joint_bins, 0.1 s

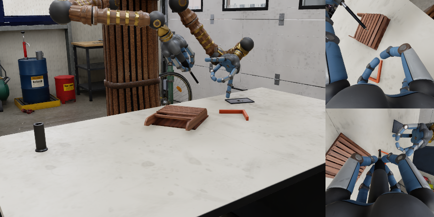R joints 57 84 -99 122 101 -52 23, 562 -59 1020, -2 62 -78, 83 45 33, 23, tips 0 -22 178, 22 -1 178, 1 21 178, -20 0 179. L joints 78 37 -86 114 85 -86 37, 557 144 919, 1 -77 -63, -99 -7 8, 8, tips 0 14 163, 145 0 159, 0 -14 163, -146 0 158. Torso joints 361. Base. Camera 1903 -1074 1266, -81 53 -27, 55 84 -2

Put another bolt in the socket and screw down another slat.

125 138 126 131 122 120 133 11 128 128 128 128 128 128 128 128 128 128 128 128 130 134 129 131 124 122 136 11 128 128 128 128 128 128 128 128 128 128 128 128 128 128 128 128
